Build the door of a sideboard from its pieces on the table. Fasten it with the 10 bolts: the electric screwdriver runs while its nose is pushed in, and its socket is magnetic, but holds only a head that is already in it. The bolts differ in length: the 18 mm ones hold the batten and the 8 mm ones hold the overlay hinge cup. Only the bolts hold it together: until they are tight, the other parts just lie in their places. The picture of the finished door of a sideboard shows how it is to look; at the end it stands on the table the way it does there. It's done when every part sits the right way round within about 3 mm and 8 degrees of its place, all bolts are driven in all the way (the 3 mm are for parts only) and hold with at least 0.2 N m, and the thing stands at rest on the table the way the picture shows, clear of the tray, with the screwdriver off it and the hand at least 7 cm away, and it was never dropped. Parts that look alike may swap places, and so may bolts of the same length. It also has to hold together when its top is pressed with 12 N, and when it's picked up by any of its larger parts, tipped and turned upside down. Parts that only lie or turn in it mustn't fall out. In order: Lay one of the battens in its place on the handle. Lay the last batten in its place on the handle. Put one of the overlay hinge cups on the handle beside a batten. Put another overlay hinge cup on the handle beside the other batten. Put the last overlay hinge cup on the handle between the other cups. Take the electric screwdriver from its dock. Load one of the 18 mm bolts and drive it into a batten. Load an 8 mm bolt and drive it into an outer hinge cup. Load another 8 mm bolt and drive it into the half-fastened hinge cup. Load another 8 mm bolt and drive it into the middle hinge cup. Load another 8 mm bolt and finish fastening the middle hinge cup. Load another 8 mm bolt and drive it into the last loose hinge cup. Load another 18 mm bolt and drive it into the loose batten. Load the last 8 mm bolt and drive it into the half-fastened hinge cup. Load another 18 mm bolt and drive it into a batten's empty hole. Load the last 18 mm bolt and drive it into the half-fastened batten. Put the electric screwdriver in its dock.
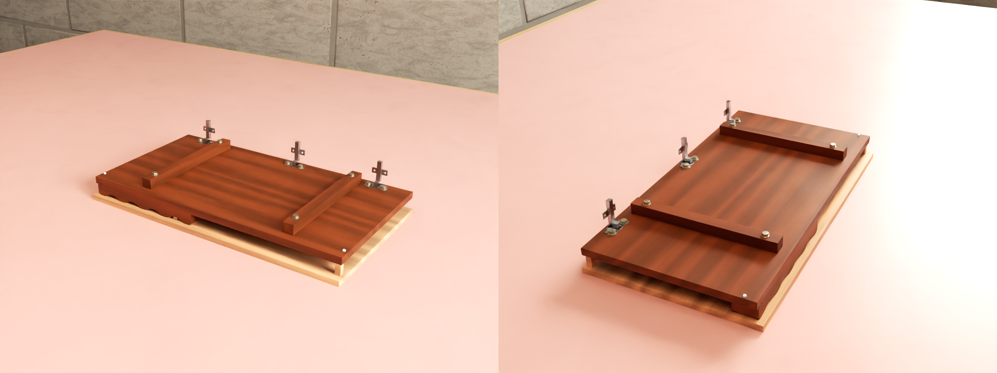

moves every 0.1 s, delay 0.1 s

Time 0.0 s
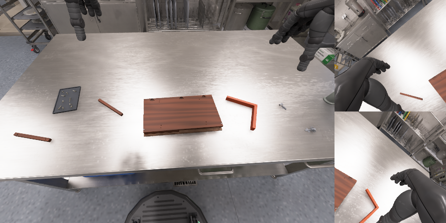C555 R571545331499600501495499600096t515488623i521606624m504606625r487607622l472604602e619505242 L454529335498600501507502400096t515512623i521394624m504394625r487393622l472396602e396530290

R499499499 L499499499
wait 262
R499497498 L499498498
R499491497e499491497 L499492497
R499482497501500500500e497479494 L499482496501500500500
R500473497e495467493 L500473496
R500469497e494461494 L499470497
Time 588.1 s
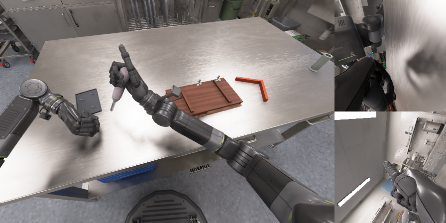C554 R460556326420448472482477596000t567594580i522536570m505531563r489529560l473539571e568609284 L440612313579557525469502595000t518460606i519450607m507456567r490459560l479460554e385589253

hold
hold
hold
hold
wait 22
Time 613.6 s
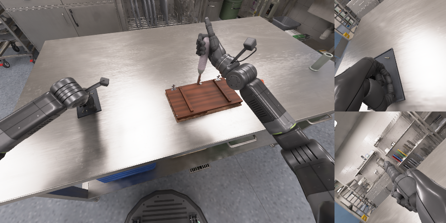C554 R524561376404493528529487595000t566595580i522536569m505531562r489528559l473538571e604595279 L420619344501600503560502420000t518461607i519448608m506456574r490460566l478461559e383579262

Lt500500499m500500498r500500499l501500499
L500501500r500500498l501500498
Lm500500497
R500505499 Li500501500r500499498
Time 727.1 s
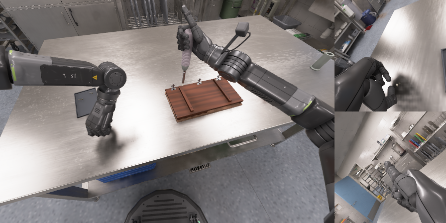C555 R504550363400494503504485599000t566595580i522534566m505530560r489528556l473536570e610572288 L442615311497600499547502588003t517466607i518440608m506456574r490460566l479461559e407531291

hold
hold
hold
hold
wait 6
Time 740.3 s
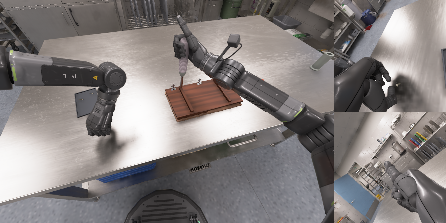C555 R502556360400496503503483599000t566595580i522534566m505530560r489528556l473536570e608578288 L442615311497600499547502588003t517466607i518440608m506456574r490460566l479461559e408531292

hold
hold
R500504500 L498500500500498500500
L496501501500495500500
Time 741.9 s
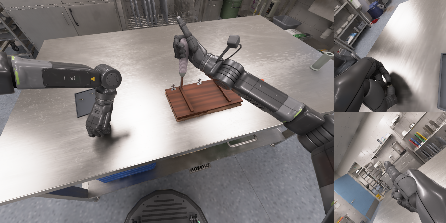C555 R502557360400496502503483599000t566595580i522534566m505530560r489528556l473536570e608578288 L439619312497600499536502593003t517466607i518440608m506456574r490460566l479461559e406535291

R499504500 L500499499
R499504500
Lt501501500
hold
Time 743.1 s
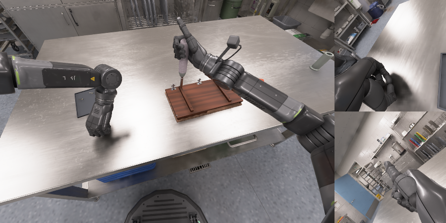C555 R502557360400496503503483599000t566595580i522534566m505530560r489528556l473536570e608578288 L439619312497600499536503593000t518461606i519446608m506456574r490460566l479461559e406535292

Lt500496500
R499504500
Lt500500499i500502499m500500499
Lm500500498r500499499l500500499
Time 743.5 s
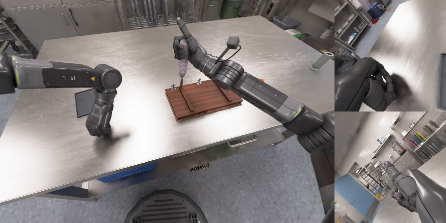C555 R501557361400496503503483599000t566595580i522534566m505530560r489528556l473536570e608578288 L439619313497600499536503593000t517460607i519447609m506457574r490460566l479461559e406535292

Lr500499498l500500498
R500504500 Lt500499499m500500498
Lr500500498
hold
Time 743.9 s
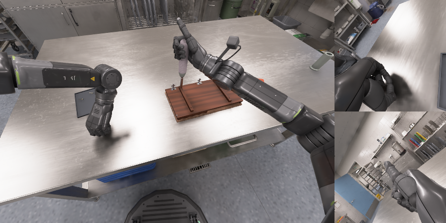C555 R501557360400496502503483599000t566595580i522534566m505530560r489528556l473536570e608578288 L439619312497600499536503593000t517461606i519448608m506457572r490459564l479461558e406535292

L500497499
R500505500 L499494499
L499492499
L500493499
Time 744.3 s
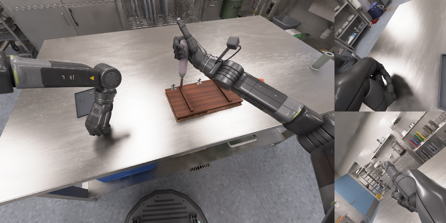C555 R502558360400496503503483599000t566595580i522534566m505530560r489528556l473536570e608579287 L439618312497600499536502593000t517461606i519448608m506457571r490460563l479461557e406534291

hold
hold
hold
hold
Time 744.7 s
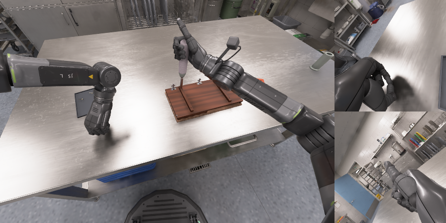C555 R502558360400496502503483599000t566595580i522534566m505530560r489528556l473536570e608579287 L439617312497600499536502593000t517461606i519448608m506457571r490460563l479461557e405533291

hold
R499505499
hold
Ri500502495
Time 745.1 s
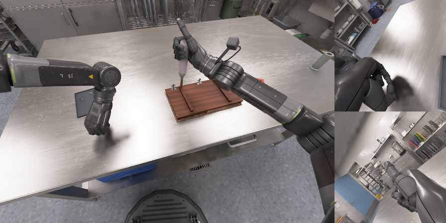C555 R501558360400496503503483598000t566595580i522534566m505530560r489528556l473536570e608579287 L439617312497600499536502593000t517461606i519448608m506457571r490460563l479461557e405533291

R500504500
Rr500503496
hold
hold
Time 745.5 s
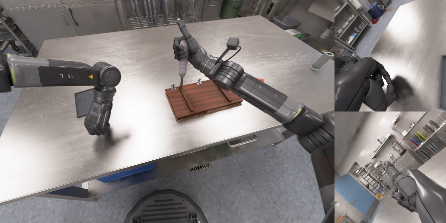C555 R502558360400496502503483598000t566595580i522534566m505530560r489528556l473536569e608578287 L439617312497600499536502593000t517461606i519448608m506457571r490460563l479461557e405533291

R499505500
hold
hold
hold
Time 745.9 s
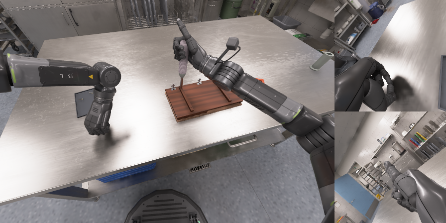C555 R501558360400496503503483598000t566595580i522534566m505530560r489528556l473536569e608579287 L439617312497600499536502593000t517461606i519448608m506457571r490460563l479461557e405533291

hold
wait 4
R500503500 L500497499
R502499500 L501493499500499499500
R504496497500500503500 L502490499499499497500
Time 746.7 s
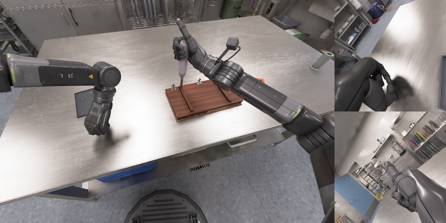C555 R501558360400496503503483598000t566595580i522534566m505530560r489528556l473536569e608579287 L439617312497600499536502593000t517461606i519448608m506457571r490460563l479461557e405533291

R508497486506500506500 L504490497498497494500
R512500475512500508500 L506491495497496491500
R515502469516500509500 L507491493496494487500
R516503469516500510500 L507490493496493485500
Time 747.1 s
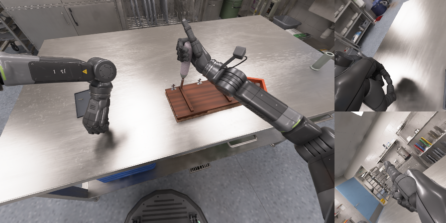C555 R505556354401490502504473596000t566595580i522534566m505530560r489528556l473536570e609585282 L441613311506600496532502595000t517461606i519448608m506457571r490460563l479461557e403533289

R516505469516500510500 L507490493496492484500
R514505473514500509500 L507490494496491483500
R508502482509500506500 L507492494496491483500
R503496492 L506493496497490483500
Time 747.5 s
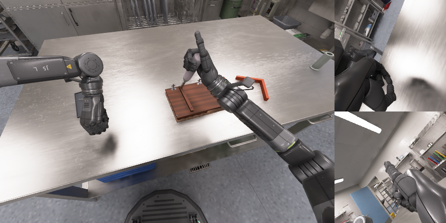C555 R511558343403478498509454588000t566595580i522534566m505530560r489528556l473536570e608598271 L445609309529596493521501598000t517461606i519448608m506457571r490460563l479461557e396535284

R499489497 L504494497497490483500
R498482500498500499500 L502494498498489484500
R495474505496500498500 L500496499498489484500
R491470510493500497500 L499498500499489484500
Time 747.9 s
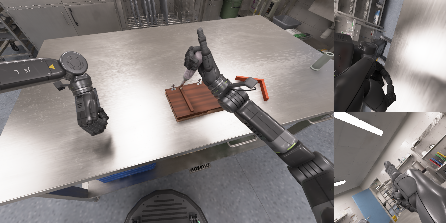C555 R511554343403477498509455589000t566595580i522534566m505530560r489528556l473536570e608599270 L448607308550587495507501600000t517461606i519448608m506457571r490460563l479461557e389539278

R480472512489500496500 L496499502500488484500e485510483
R469481509486499496500 L494501503500487485500
R457493499485496497500 L492503503501488486500
R449505490486492497500 L490505503501488487500
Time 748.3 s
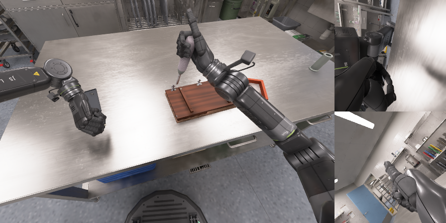C554 R502546348402481500506469595000t566595580i522534566m505530560r489528556l473536570e605594279 L447607310567574504491502600000t517461606i519448608m506457571r490460563l479461557e383544272

R447507484489487498500 L490505505502489488500
R450505481492484499500 L490506504502490490500
R455503480496482501500 L491506504502491491500
R460501479498481503500 L491506503501492493500
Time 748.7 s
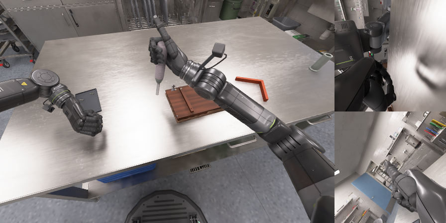C554 R480549340404480482485483597000t566595580i522534566m505530560r489528556l473536570e594590291 L443610312577562518476502597000t517461606i519448608m506457571r490460563l479461557e377549264

R465498478501482506500e485476525 L492505502501494495500
R469495478503483508500 L494504501501495496500
R472494478504484510500 L496503500501496498500
R475491480504486512500 L498501500501498498500
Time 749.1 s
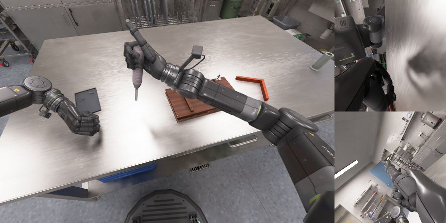C555 R468547332412473462467479592000t566595580i522534566m505530560r489528556l473536570e589583297 L441611313579557524469503595000t517461606i519448608m506457571r490460563l479461557e376551261

R479493481504489512500 L500500500501499499500
R483497484504492511500e472512503
R488506488503494509500
R492514491502496507500
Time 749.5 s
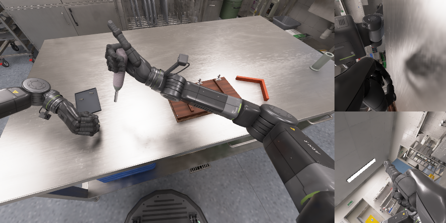C555 R460546324423462448458469585000t566595580i522534566m505531560r489528555l473536570e578583301 L440612313579556525468502595000t517461606i519448608m506457571r490460563l479461557e376552260

R496517495501498504500 L501498499
R499517497501499502500
R501513499
R502508498
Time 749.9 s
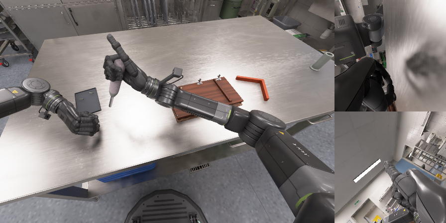C555 R459552323427458446457466584000t566595580i522534566m505530560r489528555l473536570e574588299 L440611313579556525468502595000t517461606i519448608m506457571r490460563l479461557e376552260

hold
R501500499
hold
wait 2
Lt501498499i501502498m500500499r500499499l500499499
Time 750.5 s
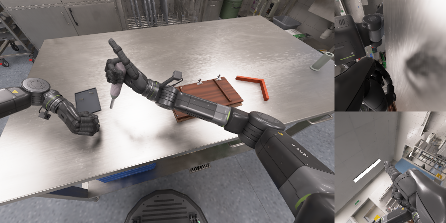C555 R459554323427458446457466584000t566595580i522534566m505530560r489528555l473536570e574589299 L440611313579556525468502595000t517461606i519448608m506457571r490460563l479461557e376552260

Li501503498m500500498r500499498l500499498
R501498498501500500500 Lm500500497
Lr500500498l500500498
hold
